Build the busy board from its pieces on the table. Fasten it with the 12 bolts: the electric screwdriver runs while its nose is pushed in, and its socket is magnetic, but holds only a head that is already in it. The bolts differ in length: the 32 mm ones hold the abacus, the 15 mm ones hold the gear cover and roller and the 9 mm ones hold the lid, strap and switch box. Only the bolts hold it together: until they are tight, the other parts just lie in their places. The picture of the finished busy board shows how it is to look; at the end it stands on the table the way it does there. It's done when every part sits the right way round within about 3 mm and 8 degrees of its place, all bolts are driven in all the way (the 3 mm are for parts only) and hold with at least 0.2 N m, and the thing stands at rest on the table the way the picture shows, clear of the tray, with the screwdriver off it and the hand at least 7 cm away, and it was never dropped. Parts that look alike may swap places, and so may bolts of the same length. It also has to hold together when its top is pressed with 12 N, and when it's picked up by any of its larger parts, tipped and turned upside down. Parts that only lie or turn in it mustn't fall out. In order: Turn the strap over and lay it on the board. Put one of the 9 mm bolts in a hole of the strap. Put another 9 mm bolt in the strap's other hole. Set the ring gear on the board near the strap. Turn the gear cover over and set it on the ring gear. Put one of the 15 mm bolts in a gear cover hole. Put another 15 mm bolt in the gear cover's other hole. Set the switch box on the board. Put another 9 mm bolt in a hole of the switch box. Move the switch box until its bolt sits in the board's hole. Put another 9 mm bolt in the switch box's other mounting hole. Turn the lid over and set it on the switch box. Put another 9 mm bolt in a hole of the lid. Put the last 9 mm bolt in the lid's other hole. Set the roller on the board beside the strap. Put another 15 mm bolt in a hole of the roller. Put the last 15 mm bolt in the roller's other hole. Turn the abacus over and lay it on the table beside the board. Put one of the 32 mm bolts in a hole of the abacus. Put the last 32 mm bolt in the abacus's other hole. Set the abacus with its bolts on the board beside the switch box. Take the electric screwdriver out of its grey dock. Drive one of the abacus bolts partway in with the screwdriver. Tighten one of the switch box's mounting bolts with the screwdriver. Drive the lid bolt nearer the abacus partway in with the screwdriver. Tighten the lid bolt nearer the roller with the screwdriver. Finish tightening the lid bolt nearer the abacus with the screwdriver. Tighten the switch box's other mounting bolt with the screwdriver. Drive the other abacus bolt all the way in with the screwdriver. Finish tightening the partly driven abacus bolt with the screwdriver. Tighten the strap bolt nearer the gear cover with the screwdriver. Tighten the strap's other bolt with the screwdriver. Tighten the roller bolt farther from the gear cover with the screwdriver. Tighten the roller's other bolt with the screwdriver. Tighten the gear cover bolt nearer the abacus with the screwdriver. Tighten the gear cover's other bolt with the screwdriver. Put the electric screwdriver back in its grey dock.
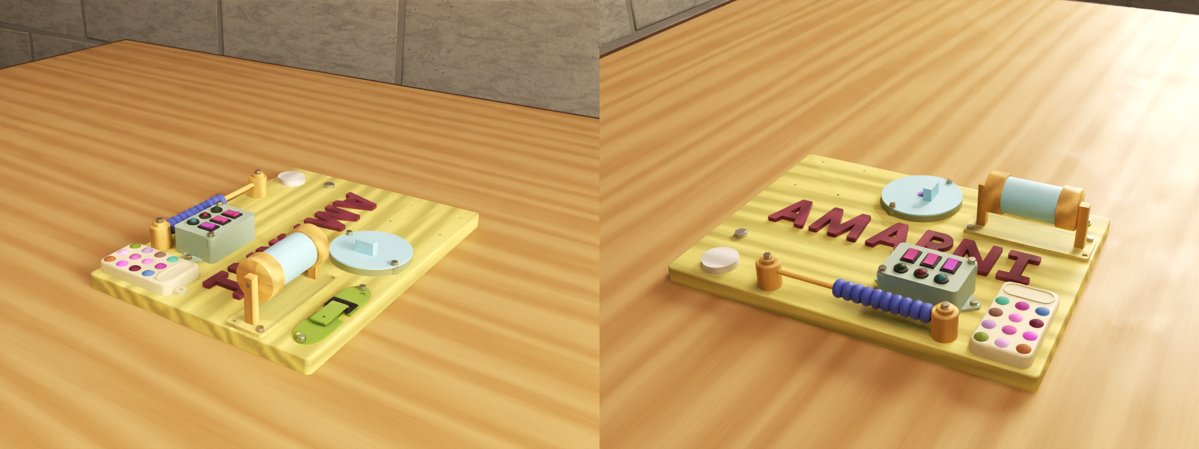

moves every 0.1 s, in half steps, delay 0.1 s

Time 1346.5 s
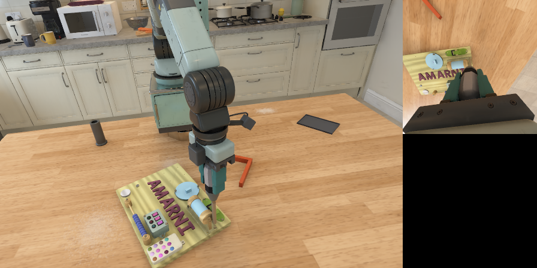C533 R499598354499600499558500418034e474490414

R497450499
R491440505
R471448526500502500500
R447464550500504500500
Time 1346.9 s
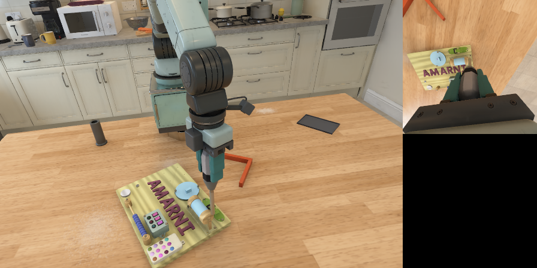C533 R496588357499600499557500418034e472483420

R433484562500504500500
R430496561500504500500e460462541
R438510555500506500500
R453522545
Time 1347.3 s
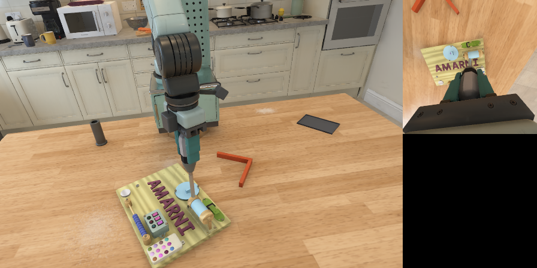C533 R483587369499600499554499416034e465475428

R474536527
R488544511
R498540501
R500526500
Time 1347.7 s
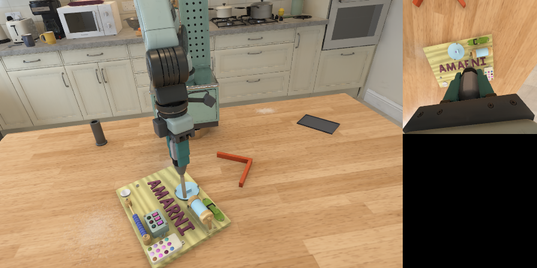C533 R479595372499600499554499416034e464477426

R500512500500502500500
hold
hold
hold
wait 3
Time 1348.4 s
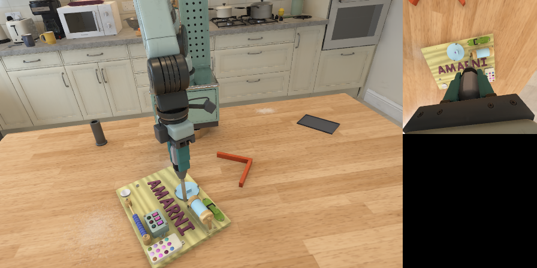C533 R479597372499600499553499415034e464478425

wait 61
R502500499
R504504498
R504508500
R504510500
R506510499
